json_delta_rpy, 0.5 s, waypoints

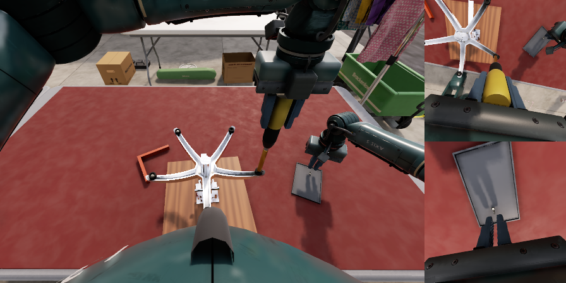R 510 -377 41, 0 0 -100, 41 91 0, 9. L 378 -122 373, -1 1 -100, -1 -100 -1, 34. Base. Head 0 47. Camera 109 0 604, 68 0 -73, 0 -100 0

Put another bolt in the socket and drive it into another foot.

{"right": {"position": {"x": -0.1, "y": 0.0, "z": 0.0}}, "left": {"position": {"x": -1.2, "y": -2.4, "z": 0.0}, "grip": 0.00}, "base": {"forward": 0.0, "left": 0.1, "turn_left": 0.0}}
